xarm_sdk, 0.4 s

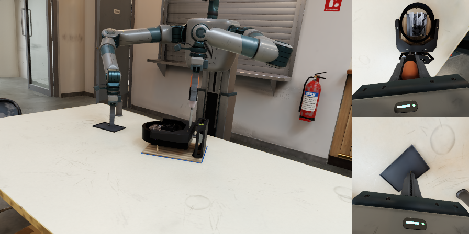R 612 -225 16, 0 -1 -100, -63 -78 0, 2. L 622 287 257, 0 -1 -100, -84 -55 0, 35. Base. Camera 1597 917 475, -78 -57 -26, -60 79 8
right.set_servo_cartesian([612.3, -224.9, 15.7, 179.8, -0.2, -39.1])
right.set_gripper_position(10)
left.set_servo_cartesian([621.6, 287.0, 256.6, 179.8, -0.2, -56.9])
left.set_gripper_position(233)
base.move(0.0, 0.0, 0.0)

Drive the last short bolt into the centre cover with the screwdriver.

right.set_servo_cartesian([612.4, -225.2, 15.3, 179.8, -0.1, -39.0])
right.set_gripper_position(0)
left.set_servo_cartesian([621.5, 285.6, 254.9, 180.0, -0.3, -57.0])
left.set_gripper_position(169)
